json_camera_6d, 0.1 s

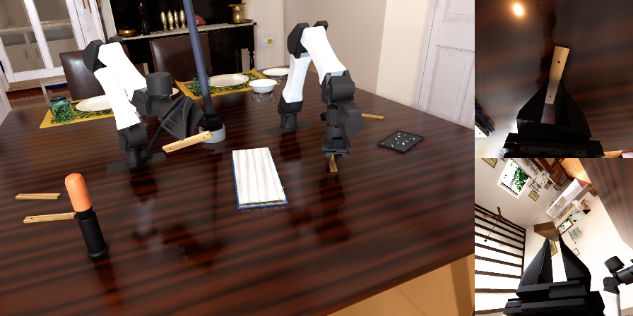R -126 -43 820, 60 36 -72, 50 53 68, 18. L 300 5 1092, 7 89 46, 99 -1 -14, 18. Camera 542, -7 -88 -46
{"right": {"position": [-0.126, -0.043, 0.820], "rotation": [-0.622, 0.771, -0.137, 0.504, 0.529, 0.683], "gripper": 0.018}, "left": {"position": [0.300, 0.005, 1.092], "rotation": [0.118, -0.462, 0.879, 0.990, -0.010, -0.138], "gripper": 0.018}}

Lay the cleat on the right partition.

{"right": {"position": [-0.127, -0.045, 0.818], "rotation": [-0.624, 0.764, -0.161, 0.497, 0.548, 0.673], "gripper": 0.008}, "left": {"position": [0.300, 0.005, 1.092], "rotation": [0.119, -0.461, 0.879, 0.990, -0.010, -0.139], "gripper": 0.008}}
